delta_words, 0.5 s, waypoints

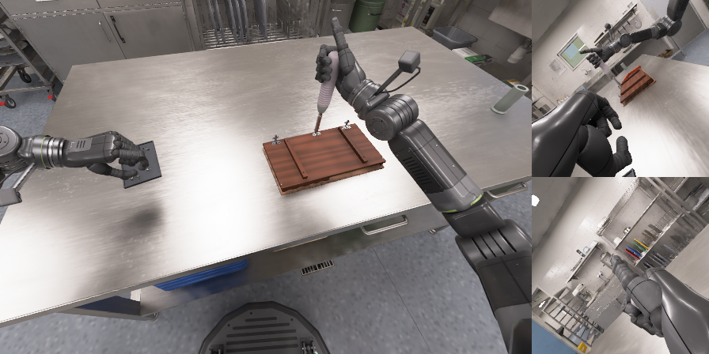R 92 233 493, -96 -8 28, 28 -14 95, 0, tips 66 95 80, 22 36 70, 5 31 63, -11 29 60, -27 38 71. L -284 408 306, 49 86 17, -83 52 -21, 3, tips 18 -34 107, 18 -61 108, 6 -43 74, -10 -40 66, -22 -39 59. Base. Camera 491, 1 81 58, 100 -1 0

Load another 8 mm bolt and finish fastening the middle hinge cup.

R up 1 near 1 tipnear 1 tipright 1t498501500i500502495m500504493r499504495l500500497 L left 10 up 3 away 12 tipnear 11 ccw 19 tipleft 2 close 1t500499500i500501500m500501500r500500500l500500500 B500500500
